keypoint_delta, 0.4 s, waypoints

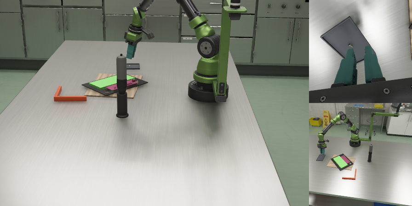R -111 642 2168, -20 98 7, -32 0 -95, 18. Camera 712, 0 38 92, 100 -1 0

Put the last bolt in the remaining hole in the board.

R506514541454492476487492472
